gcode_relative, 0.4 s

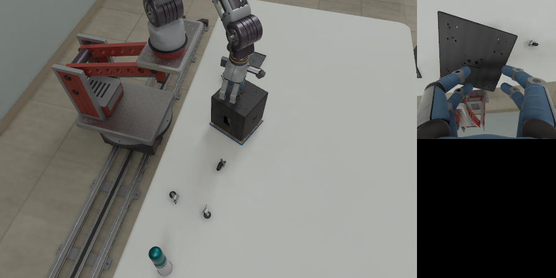R 660 -299 215, -7 3 -100, -11 -99 -2, 55, tips 18 -36 147, 18 35 147, -18 35 146, -18 -35 147. Base. Camera 780 -999 1001, -15 52 -84, 96 28 0

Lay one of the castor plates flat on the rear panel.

G91 G1 X-18.0 Y-51.9 Z-3.4 A1.6 B-1.5 C27.0 S59.5
M100 (index) 0.0 1.0 0.0
M100 (middle) 0.0 1.0 0.0
M100 (ring) 0.0 -1.0 0.0
